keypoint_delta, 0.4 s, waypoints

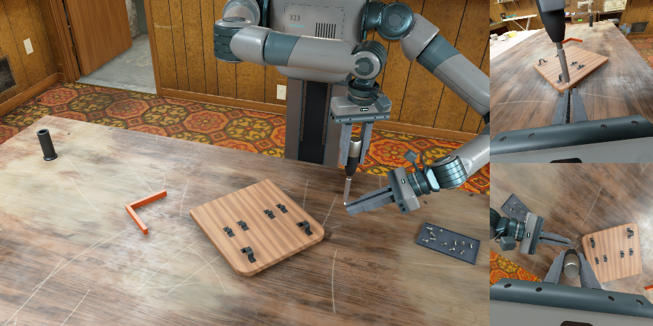R 259 615 901, 0 100 1, -99 0 -13, 32. L 279 780 904, -86 51 8, 8 -1 100, 7. Base. Camera 857, -1 57 82, 100 1 0

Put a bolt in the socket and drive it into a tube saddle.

R418523471491499499511500502 L520500498502500505501500496 B500500500
